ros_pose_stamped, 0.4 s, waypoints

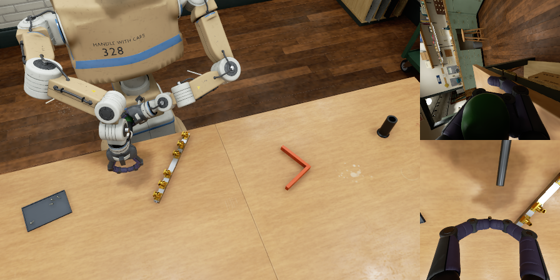R 472 -150 92, -1 0 -100, 19 98 0, 0, tips 0 -7 129, 0 6 130. L 240 -150 67, -22 -88 -43, 12 41 -90, 0, tips 0 4 140, 0 19 67. Base. Camera 1150 -151 1131, -54 24 -81, 40 92 1
right_pose: {position: {x: 0.4720, y: -0.1496, z: 0.0919}, orientation: {x: -0.095, y: -0.995, z: 0.001, w: 0.006}}
right_gripper: {position: 0.0000}
right_thumb: {thumb_x: 0.0000, thumb_y: -0.0067, thumb_z: 0.1292}
right_index: {index_x: 0.0000, index_y: 0.0058, index_z: 0.1300}
left_pose: {position: {x: 0.2400, y: -0.1505, z: 0.0672}, orientation: {x: -0.110, y: -0.838, z: 0.531, w: 0.063}}
left_gripper: {position: 0.0000}
left_thumb: {thumb_x: 0.0000, thumb_y: 0.0037, thumb_z: 0.1398}
left_index: {index_x: 0.0000, index_y: 0.0187, index_z: 0.0672}
base: {forward: 0.0000, left: 0.0000, turn_left: 0.000}

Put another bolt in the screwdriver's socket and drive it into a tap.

right_pose: {position: {x: 0.4677, y: -0.1423, z: 0.0940}, orientation: {x: -0.128, y: -0.992, z: 0.000, w: 0.004}}
right_gripper: {position: 0.0001}
right_thumb: {thumb_x: 0.0000, thumb_y: -0.0035, thumb_z: 0.1277}
right_index: {index_x: 0.0000, index_y: -0.0007, index_z: 0.1260}
left_pose: {position: {x: 0.2508, y: -0.1536, z: 0.0690}, orientation: {x: -0.112, y: -0.840, z: 0.528, w: 0.061}}
left_thumb: {thumb_x: 0.0000, thumb_y: -0.0031, thumb_z: 0.1381}
left_index: {index_x: -0.0020, index_y: -0.0113, index_z: 0.0202}
base: {forward: 0.0000, left: -0.0002, turn_left: 0.000}
